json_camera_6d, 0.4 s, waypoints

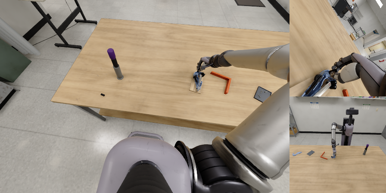R 356 -179 629, 3 43 90, -4 -90 43, 5, tips 13 29 104, 20 45 105, 6 47 105, -8 36 47. Base. Head 8 64. Camera 566, 0 -44 -90
{"arm": {"position": [0.356, -0.179, 0.629], "rotation": [-0.999, 0.050, 0.004, -0.043, -0.902, 0.430], "gripper": 0.005, "thumb": [0.013, 0.029, 0.104], "index": [0.020, 0.045, 0.105], "middle": [0.006, 0.047, 0.105], "ring": [-0.008, 0.036, 0.047]}, "base": [0.000, 0.000, 0.000], "head": [0.138, 1.118]}

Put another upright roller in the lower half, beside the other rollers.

{"arm": {"position": [0.391, -0.187, 0.639], "rotation": [-0.999, -0.021, 0.042, 0.037, -0.905, 0.425], "gripper": 0.000, "thumb": [0.012, 0.040, 0.101], "index": [0.020, 0.044, 0.104], "middle": [0.005, 0.038, 0.101], "ring": [-0.008, 0.036, 0.046]}, "base": [0.000, 0.000, 0.000], "head": [0.138, 1.118]}
